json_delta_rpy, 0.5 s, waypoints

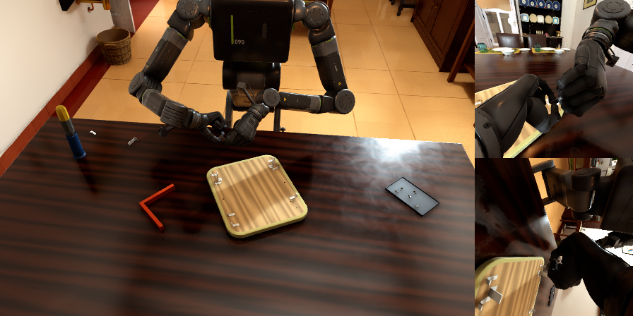R 384 -69 130, 15 69 -71, -99 13 -8, 0, tips 18 39 106, 19 52 108, 6 44 64, -10 41 57, -21 40 52. L 391 -67 118, 22 -68 -70, -96 -4 -27, 0, tips 18 -35 106, 19 -54 109, 7 -45 63, -10 -43 56, -22 -42 51. Base. Camera 1337 80 943, -73 -8 -68, -10 100 -1

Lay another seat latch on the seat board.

{"right": {"position": {"x": -0.1, "y": 0.1, "z": 0.1}, "thumb": {"thumb_x": 1.0, "thumb_y": 5.7, "thumb_z": -2.9}, "index": {"index_x": 1.0, "index_y": -7.0, "index_z": -4.0}, "middle": {"middle_x": 0.0, "middle_y": 0.7, "middle_z": -0.3}, "ring": {"ring_x": -0.6, "ring_y": 1.8, "ring_z": -1.7}, "little": {"little_x": 0.4, "little_y": 0.1, "little_z": -0.3}}, "left": {"position": {"x": 0.1, "y": 0.0, "z": 0.1}, "grip": 0.15, "thumb": {"thumb_x": 0.0, "thumb_y": 8.5, "thumb_z": 0.0}, "index": {"index_x": -2.0, "index_y": -14.0, "index_z": -1.0}, "middle": {"middle_x": 0.0, "middle_y": 1.1, "middle_z": 10.2}, "ring": {"ring_x": 0.1, "ring_y": 1.5, "ring_z": 8.2}, "little": {"little_x": 0.1, "little_y": 2.8, "little_z": 6.4}}, "base": {"forward": 0.0, "left": 0.1, "turn_left": 0.0}}
